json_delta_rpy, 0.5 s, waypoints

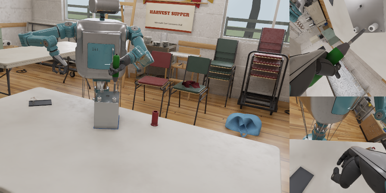R 354 -266 983, 4 -30 -95, -18 93 -30, 3, tips 18 34 107, 18 60 108, 7 43 74. L 732 116 1110, 95 -16 -28, 20 97 12, 0, tips 18 -62 117, 22 -68 124, 5 -38 120. Base. Camera 2086 132 1459, -94 10 -33, 9 99 7

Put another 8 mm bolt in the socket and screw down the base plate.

{"right": {"position": {"x": -0.3, "y": 0.0, "z": 0.1}, "thumb": {"thumb_x": 0.1, "thumb_y": 0.6, "thumb_z": -0.5}, "index": {"index_x": 0.5, "index_y": -0.8, "index_z": 0.6}, "middle": {"middle_x": 0.0, "middle_y": 0.1, "middle_z": 0.2}}, "left": {"position": {"x": 13.7, "y": 12.9, "z": -21.8}, "rotation": {"roll": 1.1, "pitch": -5.5, "yaw": -1.0}, "thumb": {"thumb_x": 3.9, "thumb_y": -16.6, "thumb_z": -10.6}, "index": {"index_x": -0.7, "index_y": 17.0, "index_z": -5.8}, "middle": {"middle_x": 0.0, "middle_y": 5.0, "middle_z": -3.0}}, "base": {"forward": 0.2, "left": -0.1, "turn_left": 0.0}}
